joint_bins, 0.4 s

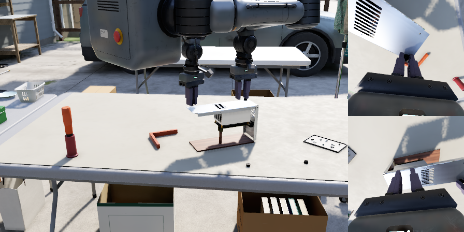R joints 90 23 -101 105 -80 -3 102, 430 -79 223, 0 1 -100, -94 35 0, 24. L joints 96 15 -115 128 -68 -9 -71, 288 65 192, 0 1 -100, -100 0 0, 14. Torso joints 483. Base. Camera -580 -965 642, 56 75 -36, 79 -61 -2

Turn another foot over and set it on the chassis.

129 127 128 128 126 130 129 66 129 128 129 129 128 129 129 1 127 128 128 128
